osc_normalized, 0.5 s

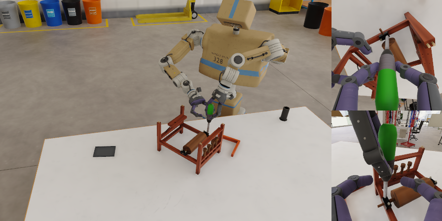R 558 78 196, 54 81 -24, 83 -56 0, 46, tips 0 -31 130, 0 31 131. L 572 98 213, 30 -23 -93, 56 83 -3, 23, tips 0 21 145, 0 -19 145. Base. Camera 1643 503 1006, -70 -44 -56, -54 84 1

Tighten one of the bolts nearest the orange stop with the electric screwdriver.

[0.000, 0.000, 0.000, 0.000, 0.000, 0.000, 0.27, 0.000, 0.000, 0.000, 0.000, 0.000, 0.000, -0.001, 0.000, -0.016, 0.000, 0.000, 0.000, 0.87, 0.000, 0.000, 0.000, 0.000, 0.000, 0.000, 0.000, 0.000, 0.000]
